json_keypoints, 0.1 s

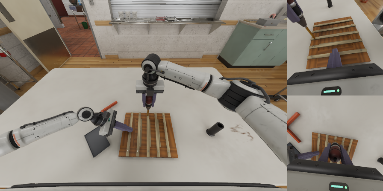R 482 -29 144, 0 0 -100, 1 -100 0, 37. L 378 80 33, 0 -72 -70, -100 1 -1, 0. Base. Head 0 48. Camera 147 0 593, 67 0 -74, 0 -100 0
{"right": {"points": [481.8, -29.3, 264.1, 482.1, -0.7, 144.1, 482.5, -57.3, 144.0]}, "left": {"points": [377.8, 165.8, 117.1, 367.8, 79.9, 33.3, 387.8, 79.7, 33.5]}, "base": [0.0, 0.0, 0.000], "head": [-0.001, 0.838]}

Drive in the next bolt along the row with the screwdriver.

{"right": {"points": [482.2, -29.8, 264.3, 482.3, -20.0, 144.3, 482.4, -40.0, 144.3]}, "left": {"points": [377.1, 166.1, 111.4, 366.3, 81.4, 26.5, 386.3, 81.1, 26.5]}}
